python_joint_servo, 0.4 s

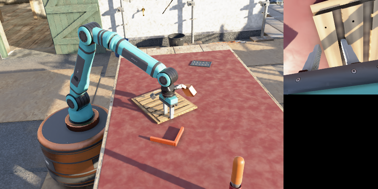R joints 37 22 89 0 68 -66, 695 -481 23, -1 -1 -100, -49 87 0, 46. Base. Camera 611 -1668 832, -4 87 -49, 100 0 -8
arm.servo_j([0.646, 0.392, 1.558, -0.006, 1.191, -1.147])
arm.gripper.move(0.046)
base.move(0.000, 0.000, 0.000)

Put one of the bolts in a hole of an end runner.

arm.servo_j([0.659, 0.359, 1.509, -0.006, 1.274, -1.163])
arm.gripper.move(0.040)
